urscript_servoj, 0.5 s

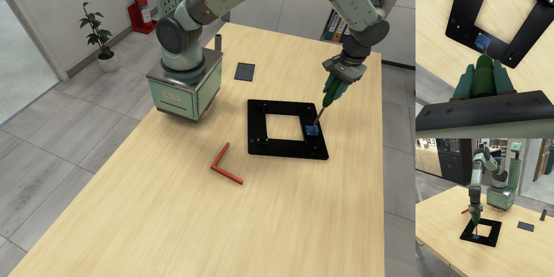R joints 6 45 27 89 -24 52 -28, 531 79 218, 0 0 -100, -84 55 0, 33. Camera 394 -654 743, -26 55 -79, 91 42 -1
servoj([0.1009, 0.7868, 0.4664, 1.5502, -0.4169, 0.9093, -0.4862])
rq_move(164)

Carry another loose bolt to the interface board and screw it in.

servoj([0.0687, 0.8092, 0.4593, 1.5478, -0.4295, 0.8915, -0.4686])
rq_move(255)
